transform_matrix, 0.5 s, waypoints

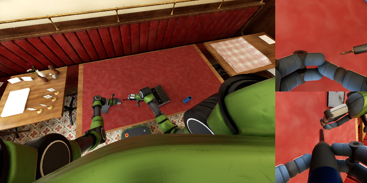R 428 -26 919, 31 70 -64, 20 61 77, 19, tips 0 -17 127, 12 20 131, -12 16 130. L 471 90 818, 26 -58 -77, -65 -70 30, 0, tips 0 5 129, 12 -4 130, -12 -4 131. Base. Camera 94 -14 1737, 43 -10 -90, -23 -97 0
right matrix: -0.929 0.202 0.311 0.428 0.368 0.611 0.701 -0.026 -0.048 0.766 -0.642 0.919; gripper: 0.019; thumb: 0.000 -0.017 0.127; index: 0.012 0.020 0.131; middle: -0.012 0.016 0.130
left matrix: 0.714 -0.648 0.265 0.471 -0.420 -0.699 -0.579 0.090 0.560 0.302 -0.771 0.818; gripper: 0.000; thumb: 0.000 0.005 0.129; index: 0.012 -0.004 0.130; middle: -0.012 -0.004 0.131
base: 0.000 0.000 0.000

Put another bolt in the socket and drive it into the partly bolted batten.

right matrix: -0.996 -0.049 0.068 0.394 -0.023 0.941 0.336 -0.175 -0.080 0.334 -0.939 0.938; gripper: 0.004; thumb: 0.000 -0.003 0.119; index: 0.012 0.006 0.125; middle: -0.012 0.004 0.122
left matrix: 0.518 -0.840 0.163 0.447 -0.809 -0.543 -0.226 0.231 0.279 -0.015 -0.960 0.807; gripper: 0.003; thumb: 0.000 0.011 0.130; index: 0.012 -0.010 0.131; middle: -0.012 -0.009 0.131
